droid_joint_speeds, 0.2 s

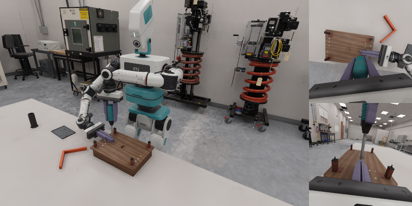R joints 39 33 -69 74 -30 49 -111, 454 30 78, 3 99 -12, 100 -3 0, 2. L joints 96 19 -89 92 -85 93 89, 453 39 221, 1 0 -100, 25 -97 1, 37. Torso joints 363. Base. Camera 1070 628 687, -81 -42 -40, -48 88 4

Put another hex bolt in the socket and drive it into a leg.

[0.00, 0.00, 0.00, 0.00, 0.00, 0.00, 0.00, 0.98, 0.05, 0.00, 0.04, 0.04, 0.05, 0.05, 0.05, 1.00, 0.000, 0.000, 0.000, 0.00]
